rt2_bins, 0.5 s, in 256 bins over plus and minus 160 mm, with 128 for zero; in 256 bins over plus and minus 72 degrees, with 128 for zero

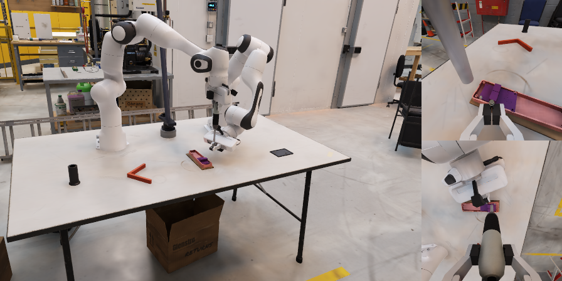R 477 70 313, 0 0 -100, 100 0 0, 30. L 451 74 80, 33 -88 -34, -94 -35 0, 2. Camera 1811 -701 746, -81 45 -37, 47 88 5

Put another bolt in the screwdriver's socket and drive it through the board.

0 114 154 129 128 128 128 190 128 155 138 120 125 129 255
